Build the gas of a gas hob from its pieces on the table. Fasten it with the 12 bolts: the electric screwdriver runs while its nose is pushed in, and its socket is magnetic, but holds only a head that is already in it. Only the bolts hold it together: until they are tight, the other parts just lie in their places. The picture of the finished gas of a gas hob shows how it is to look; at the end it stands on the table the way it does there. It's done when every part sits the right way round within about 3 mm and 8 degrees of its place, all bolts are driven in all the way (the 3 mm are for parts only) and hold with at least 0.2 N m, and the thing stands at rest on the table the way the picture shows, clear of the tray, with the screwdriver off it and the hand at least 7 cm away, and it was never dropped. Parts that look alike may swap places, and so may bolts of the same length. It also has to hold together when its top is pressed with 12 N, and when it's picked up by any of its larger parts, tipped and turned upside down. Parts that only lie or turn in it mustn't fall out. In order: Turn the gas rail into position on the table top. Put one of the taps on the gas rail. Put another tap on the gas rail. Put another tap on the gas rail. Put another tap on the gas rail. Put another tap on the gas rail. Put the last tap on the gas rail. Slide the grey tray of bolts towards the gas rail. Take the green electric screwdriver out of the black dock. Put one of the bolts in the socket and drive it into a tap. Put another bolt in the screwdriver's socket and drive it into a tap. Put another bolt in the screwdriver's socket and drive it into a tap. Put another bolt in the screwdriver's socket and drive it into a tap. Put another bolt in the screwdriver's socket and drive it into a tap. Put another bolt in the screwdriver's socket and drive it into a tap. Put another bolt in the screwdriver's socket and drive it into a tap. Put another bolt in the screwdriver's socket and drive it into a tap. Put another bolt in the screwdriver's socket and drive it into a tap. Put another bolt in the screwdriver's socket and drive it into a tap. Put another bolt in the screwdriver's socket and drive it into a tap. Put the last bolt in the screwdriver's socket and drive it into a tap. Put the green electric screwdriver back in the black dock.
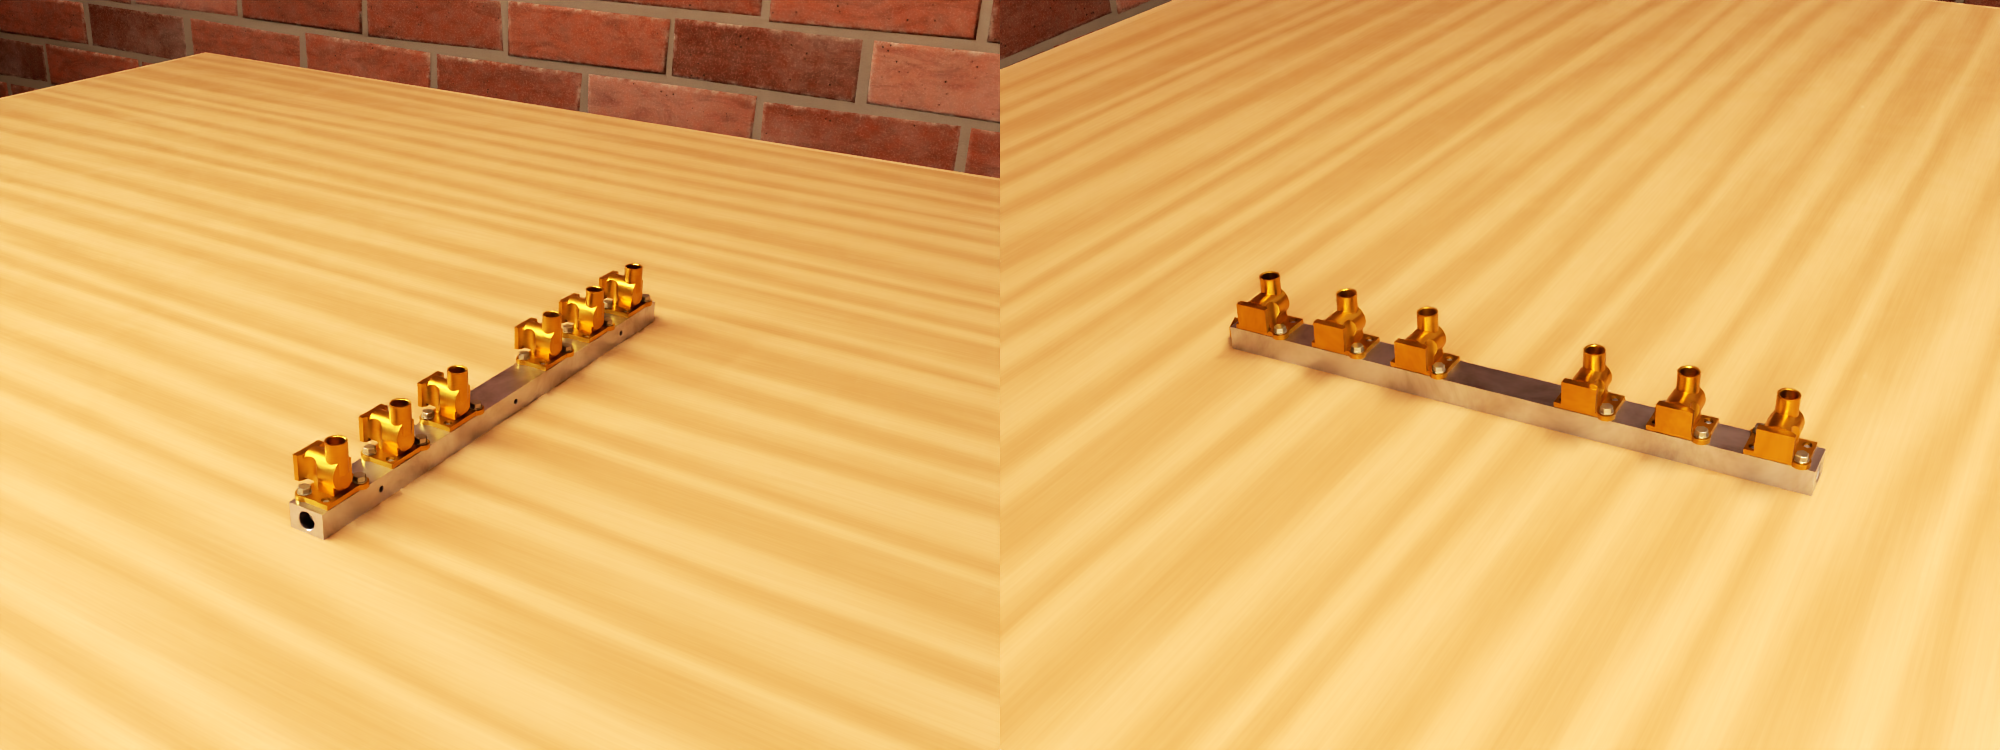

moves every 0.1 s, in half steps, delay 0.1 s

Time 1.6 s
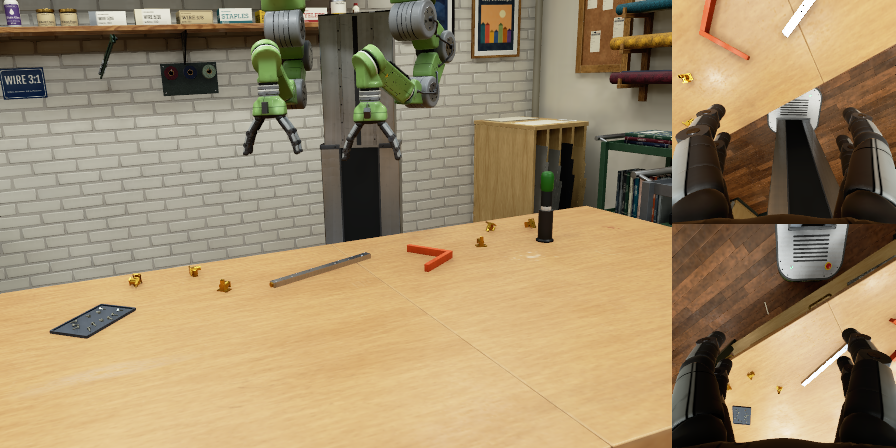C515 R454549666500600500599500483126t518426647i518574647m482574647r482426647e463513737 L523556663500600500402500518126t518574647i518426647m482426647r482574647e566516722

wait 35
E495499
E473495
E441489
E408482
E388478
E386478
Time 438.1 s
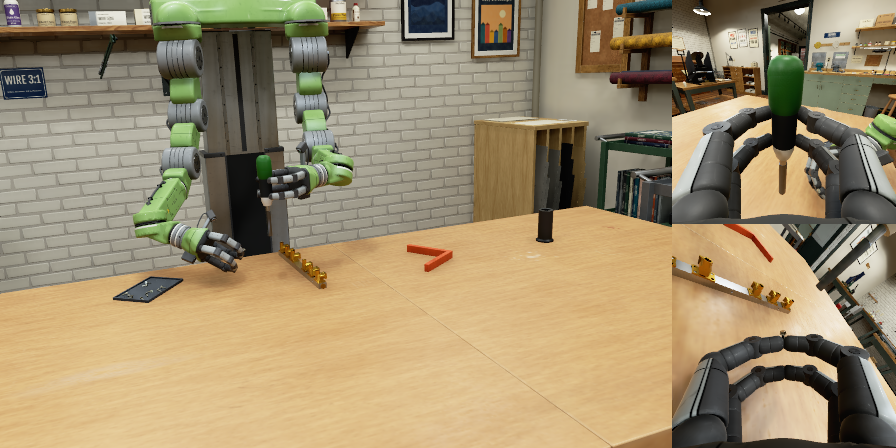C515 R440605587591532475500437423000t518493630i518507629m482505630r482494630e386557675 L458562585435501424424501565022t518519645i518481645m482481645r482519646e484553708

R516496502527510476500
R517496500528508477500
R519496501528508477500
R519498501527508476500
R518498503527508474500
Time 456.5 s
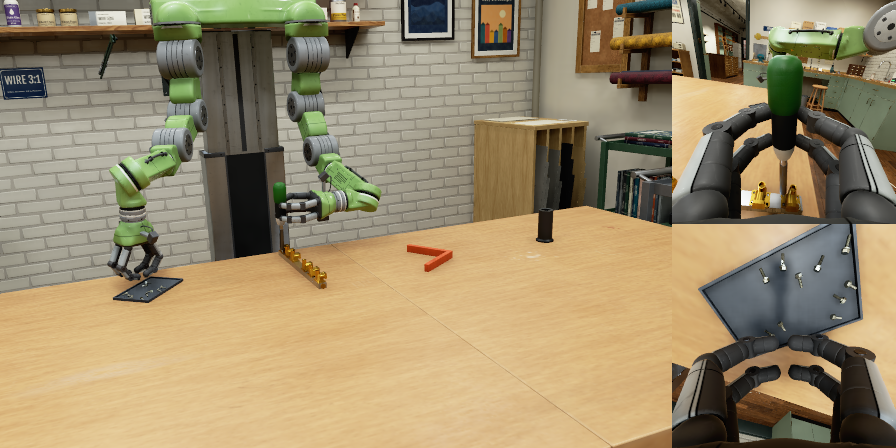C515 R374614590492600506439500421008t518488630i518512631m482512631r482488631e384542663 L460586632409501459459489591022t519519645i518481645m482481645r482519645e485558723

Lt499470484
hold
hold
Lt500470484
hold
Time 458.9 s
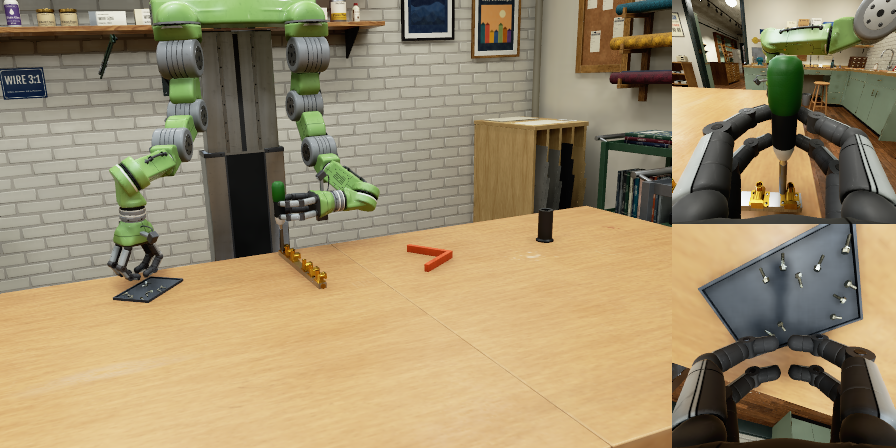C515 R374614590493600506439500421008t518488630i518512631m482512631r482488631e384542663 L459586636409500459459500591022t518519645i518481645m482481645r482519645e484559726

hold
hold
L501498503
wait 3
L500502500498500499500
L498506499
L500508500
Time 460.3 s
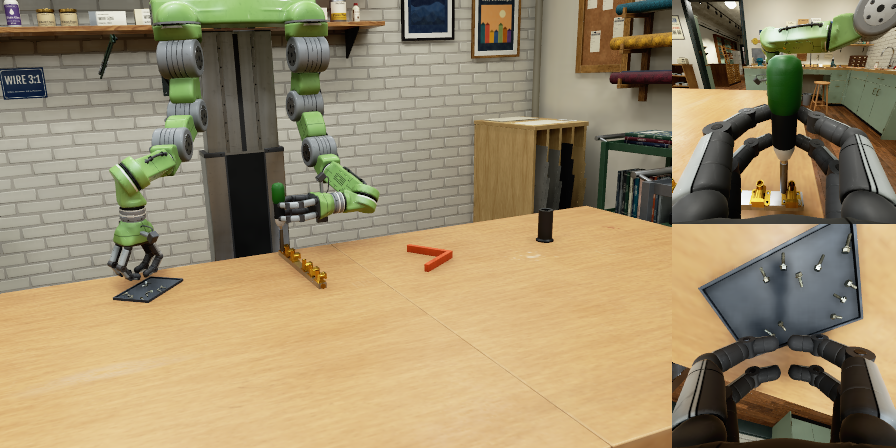C515 R374614590493600506439500421008t518488630i518512631m482512631r482488631e384542663 L459587636409500459459501591022t518519645i518481645m482482645r482519646e484559726

L499506504
hold
hold
L499506502r499456472
L499506504r499456472
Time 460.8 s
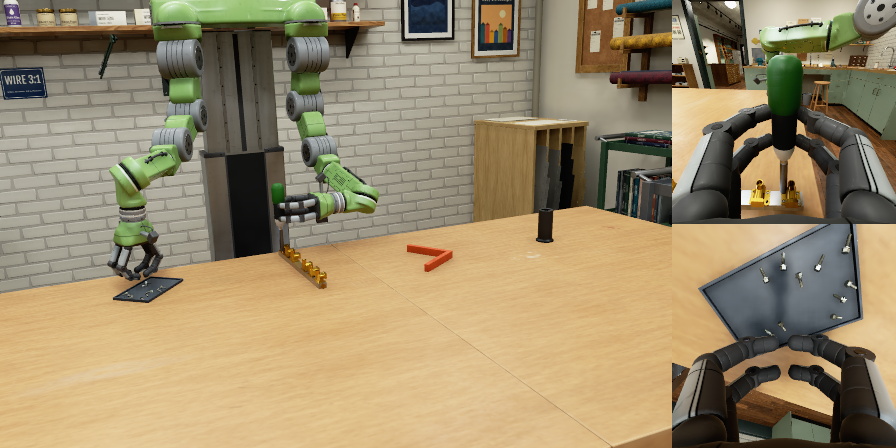C515 R374614590493600506439500421008t518488630i518512631m482512631r482488631e384542663 L459588636409500459459501591022t518519645i518481645m482482645r482519645e484559726

L499506504r499456472
L499506504r499456472
hold
L499508504m499543472r499456472
Lm499543472
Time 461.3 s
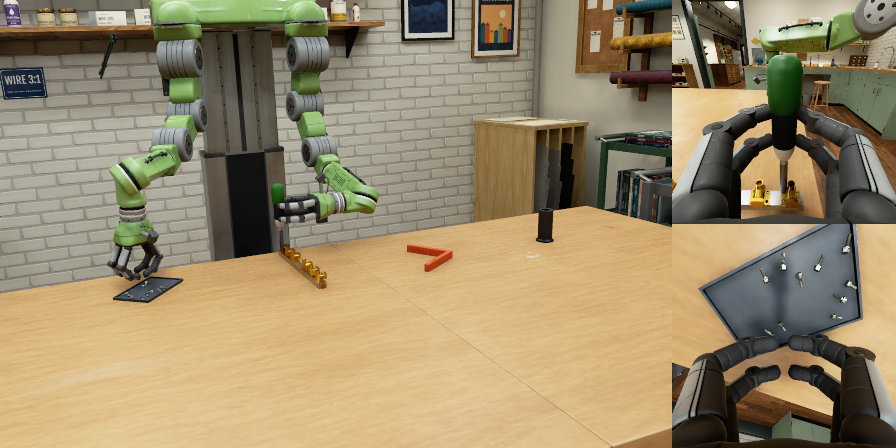C515 R374614590493600506439500421008t518488630i518512631m482512631r482488631e384542663 L459588636409500459459501591022t518519645i518481645m482482645r482519645e484559726

Lm499543472
L501506503m499543472
Lm499543472
Lm499543472r499456472
Lm499543472r499456472
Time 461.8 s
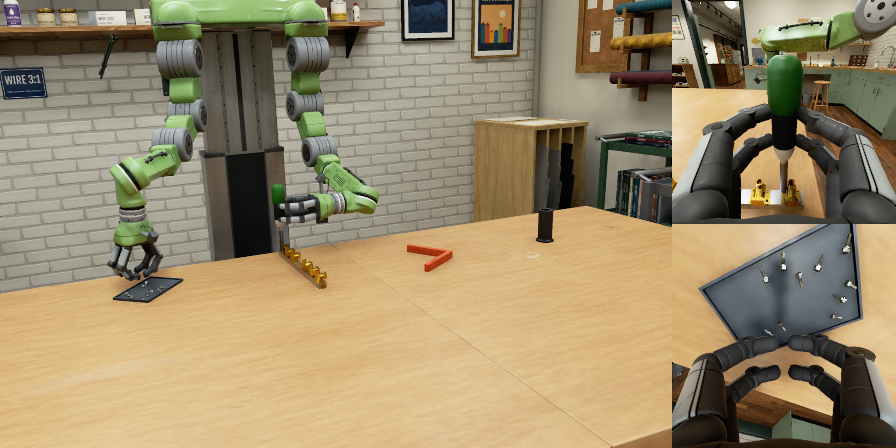C515 R374614590493600506439500421008t518488630i518512631m482512631r482488631e384542663 L459588636409500459459501591022t519519645i518481645m482482645r482519646e484559726

L499508502m499543472r499456472
Lm499543472r499456472
L499506504m499543472
Lm499543472
Lm499543472
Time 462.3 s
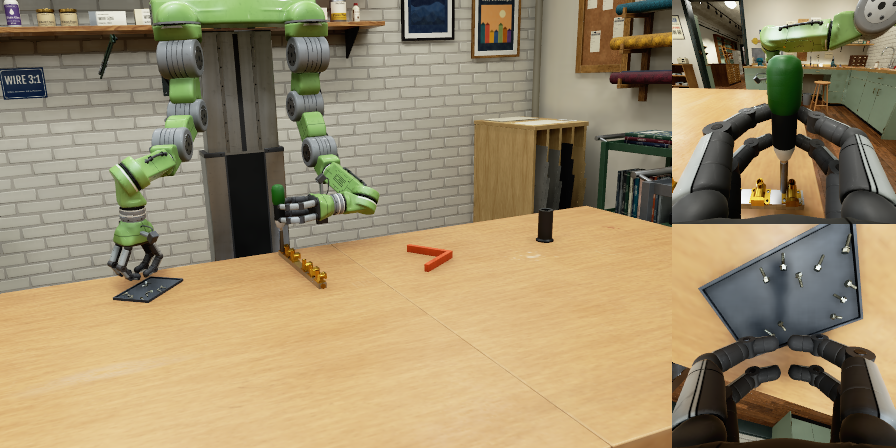C515 R374614590493600506439500421008t518488630i518512631m482512631r482488631e384542663 L459588636409500459459501591022t519519645i518481645m482482645r482519645e484559726

Lt500470484i499544472m499543472r499455472
L501506503m499543472r499455472
Lm499543472
Lm499543472
L499506504m499543472r499455472
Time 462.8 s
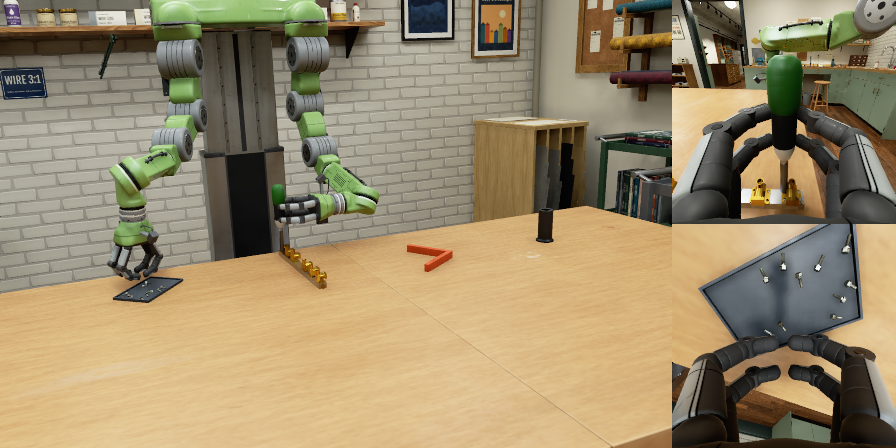C515 R374614590493600506439500421008t518488630i518512631m482512631r482488631e384542663 L459588636409500459459501591022t519519645i518481645m482482645r482520646e484559725

Lm499543472r499455472
hold
Lt500468483i499542475m499541476r499453470
Lt500466482i499537480m499537480r499452468
Lt500465481i499535482m499535482r499451466
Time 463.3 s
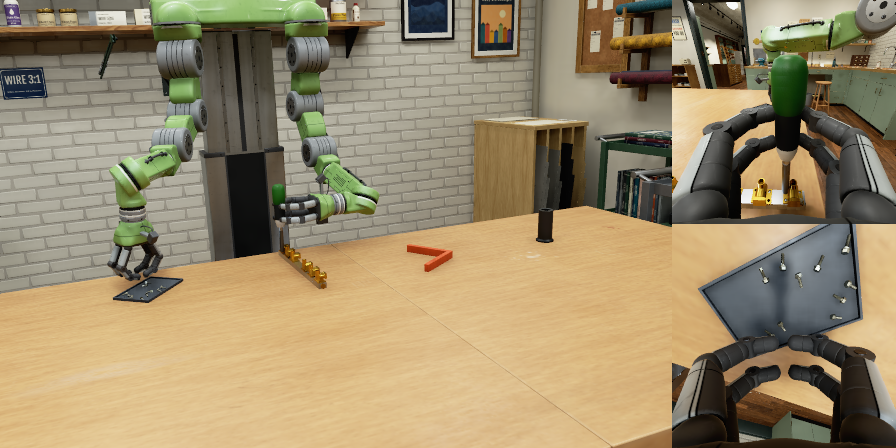C515 R374614590493600506439500421008t518488630i518512631m482512631r482488631e384542663 L459588635409500458458501591021t519523647i518486641m482486641r482523648e484559726

Lm499534483r499450465
Li499540477m499539478r499452468
Lt500469483i499543473m499542474r499454470
Lt500472485i499546470m499545471r499456472
hold
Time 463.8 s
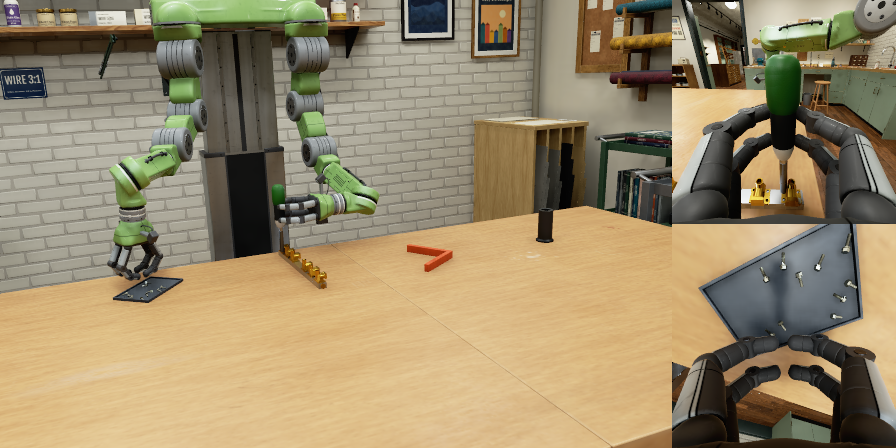C515 R374614590493600506439500421008t518488630i518512631m482512631r482488631e384542663 L459588636409500459459501591022t519518644i518480646m482481646r482519645e484559726

hold
hold
hold
hold
hold
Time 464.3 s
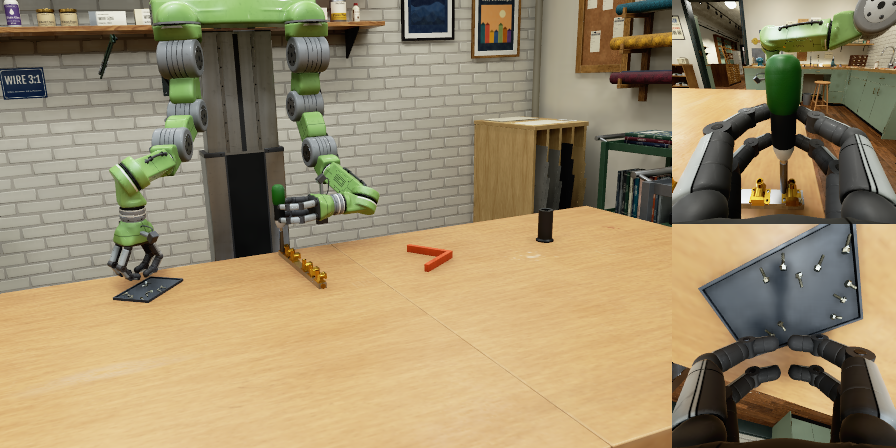C515 R374614590493600506439500421008t518488630i518512631m482512631r482488631e384542663 L459588636409500459459501591022t519518644i518480646m482481646r482519645e484559726

Li500546469
Lm500544471
hold
Lt499472485
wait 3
L499504502
L499498502
L500494500502500501500
L505498493509500504500
L508502484517500507500
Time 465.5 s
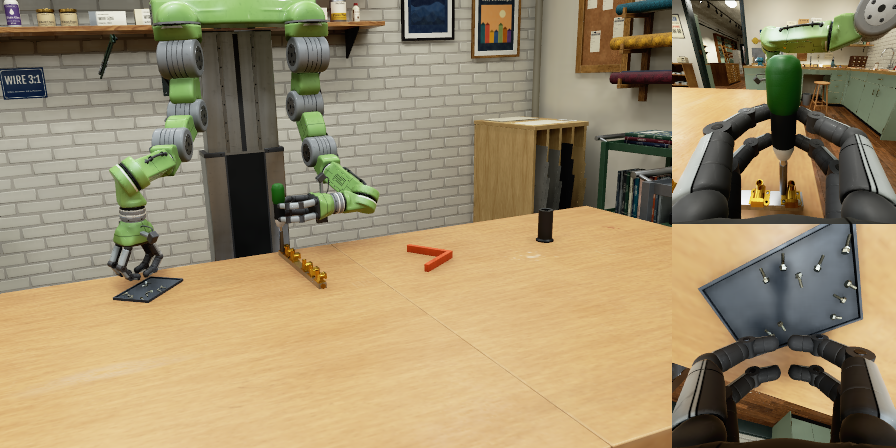C515 R374614590493600506439500421008t518488630i518512631m482512631r482488631e384542663 L459588636409500459459499591022t519518644i518480646m482481646r482519645e484559726

L509504476522500509500
L510504474528500511500
L513506473530500512500
L514508475525500512500
L509506482520500510500
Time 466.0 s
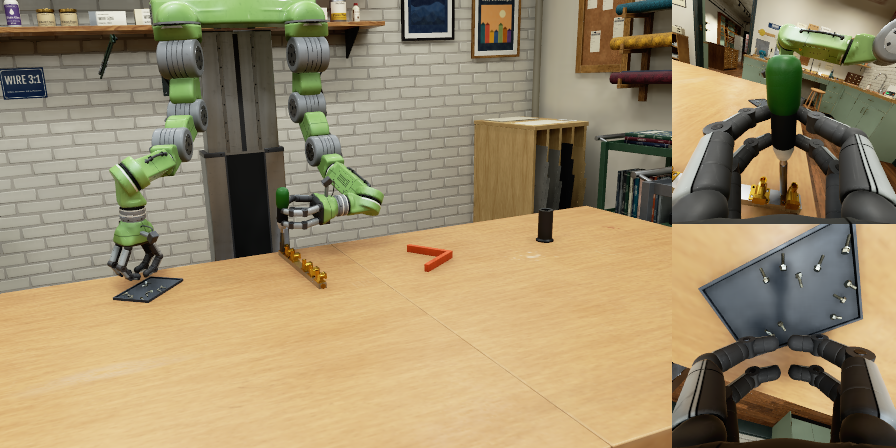C515 R374614590493600506439500421008t518488630i518512631m482512631r482488631e384542663 L462589629409501459460474588022t519518644i518480646m482481646r482519645e487558719

L506498490513500505500
L504484495
L502464494498498499500t500472486r500456473
L499446485495494496500
L494444472493490495500
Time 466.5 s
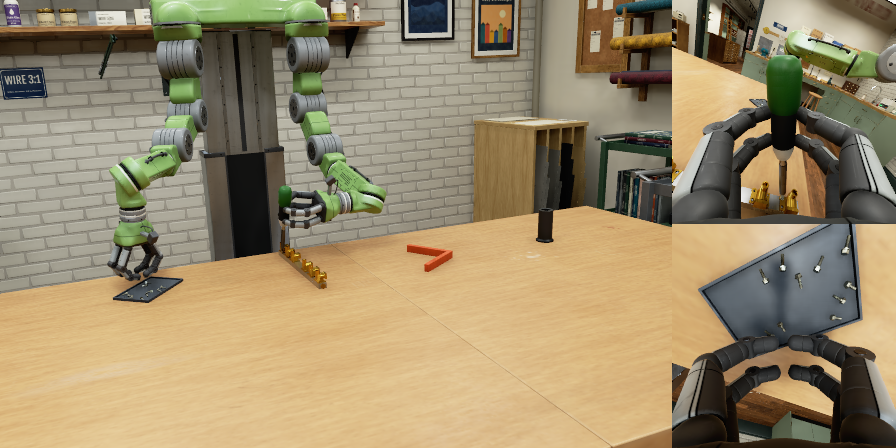C515 R374614590492600506439500421008t518488630i518512631m482512631r482488631e384542663 L463585626409501458461466585022t518518645i518480646m482481646r482519645e489557716

L491450451488484493500
L489458435485478490500
L490458427483476489500
L490458425483476489500
L490460425482476486500
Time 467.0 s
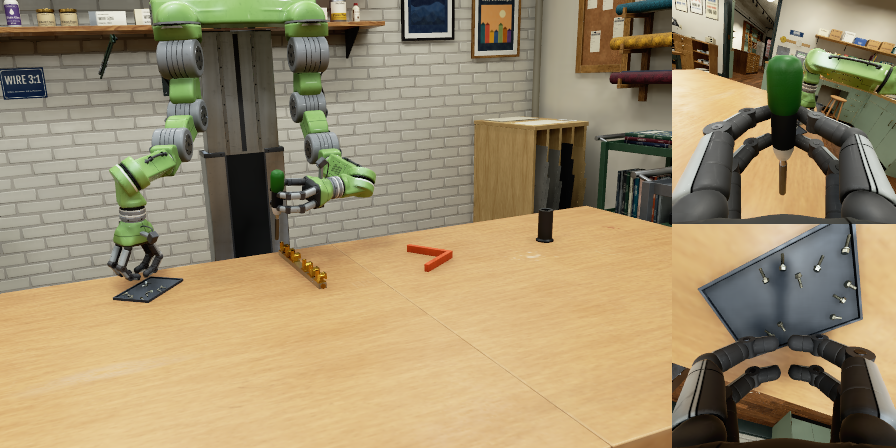C515 R374614590492600506439500421008t518488630i518512631m482512631r482488631e384542663 L460572608418503442443481580022t518519645i518481646m482481646r482519645e486555715

L489462429484474487500
L489464434483476489500
L492468439485478490500e493488478
Re499504497 L494472448488482491500
L496476460491486495500
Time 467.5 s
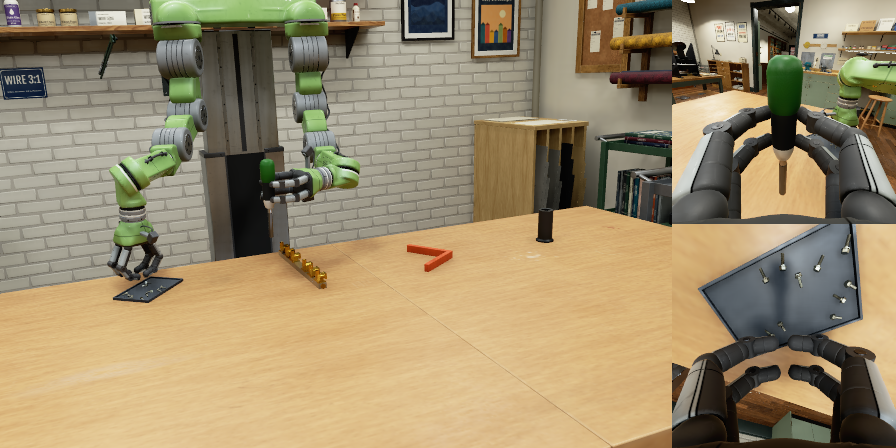C515 R374614590493600506439500421008t518488630i518512631m482512631r482488631e384542663 L458564591430502429429496570022t518519645i518481646m482481646r482519645e485554711

L498484471493490495500
L498486482495492496500
hold
hold
L501498503
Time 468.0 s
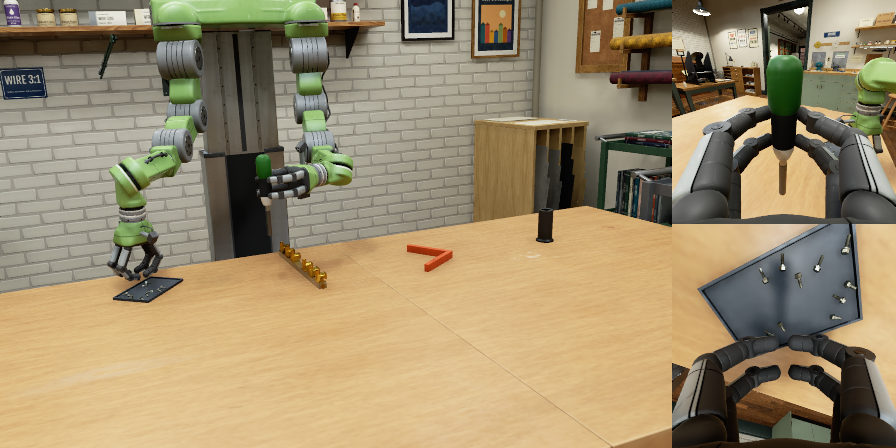C515 R374614590493600506439500421008t518488630i518512631m482512631r482488631e384543663 L458562585435501424424501565022t518519645i518481646m482481646r482519645e484553708

hold
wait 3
Li500545469
Lm500544470
hold
hold
